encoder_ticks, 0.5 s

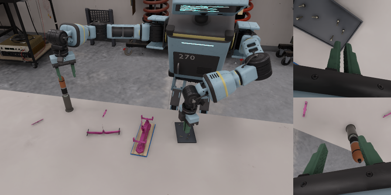R joints 126 73 -85 67 -93 103 -49, 486 -622 258, 1 0 -100, 68 -74 0, 60. L joints 123 8 -114 81 99 -68 14, 524 16 74, 0 1 -100, 83 56 1, 8. Torso joints 402. Base. Camera 1338 32 861, -77 -21 -60, -26 97 0
3485,2874,1076,2807,994,3224,1494,60,3444,2143,746,2974,3179,1276,2212,8,402,0,0,2048

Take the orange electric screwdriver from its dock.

3517,2874,1090,2675,944,3254,1295,60,3444,2143,746,2974,3180,1276,2212,9,402,0,0,2048
